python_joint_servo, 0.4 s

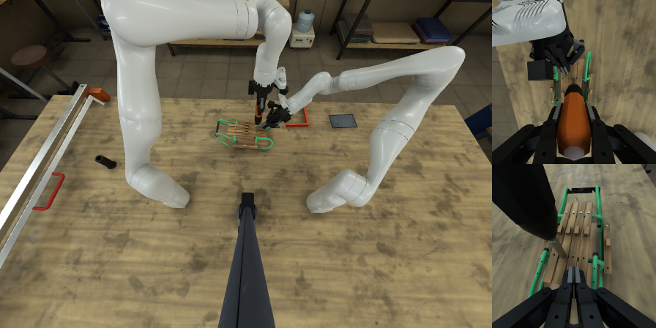R joints -33 65 -65 108 16 34 70, 438 -82 101, -17 70 -69, 99 12 -12, 1. L joints 29 34 -32 75 19 78 28, 409 -40 256, 1 3 -100, -100 0 -1, 33. Camera -101 2 803, 41 1 -91, 3 -100 0
right.servo_j([-0.583, 1.138, -1.126, 1.888, 0.284, 0.594, 1.227])
right.gripper.move(0.001)
left.servo_j([0.509, 0.594, -0.566, 1.302, 0.334, 1.358, 0.495])
left.gripper.move(0.033)

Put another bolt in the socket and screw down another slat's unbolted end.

right.servo_j([-0.578, 1.141, -1.116, 1.888, 0.288, 0.591, 1.225])
right.gripper.move(0.006)
left.servo_j([0.511, 0.590, -0.567, 1.292, 0.330, 1.372, 0.498])
left.gripper.move(0.023)
